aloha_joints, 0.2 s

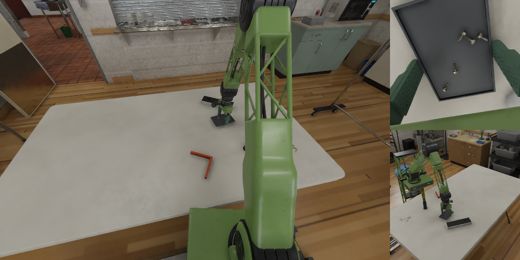R joints -2 44 114 0 22 -111, 789 25 24, 1 0 -100, 92 38 1, 96. Torso joints 587. Base. Head 2 48. Camera 19 197 747, 67 2 -74, 3 -100 0
[-0.035, 0.762, 1.989, 0.000, 0.391, -1.939, 0.92, 0.587, 0.000, 0.000, 0.000, 0.034, 0.836]

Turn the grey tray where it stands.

[-0.036, 0.769, 1.991, 0.000, 0.381, -1.927, 0.83, 0.587, 0.000, 0.000, 0.000, 0.034, 0.836]
